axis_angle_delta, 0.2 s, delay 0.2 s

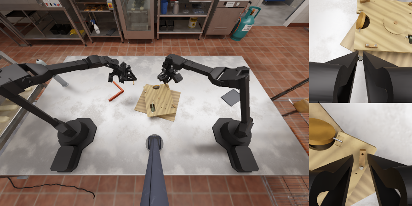R 417 -88 827, 0 -1 -100, 61 -80 0, 20. L 387 131 897, 8 -64 -77, -99 -15 2, 6. Head 0 60. Camera -93 0 1412, 50 0 -87, 0 -100 0

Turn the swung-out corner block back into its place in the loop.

right position: 0.0 0.0 -0.1; rotation: -0.63 0.76 -0.15 0.1; gripper: 2.4
left position: 0.0 0.0 0.0; gripper: 0.0
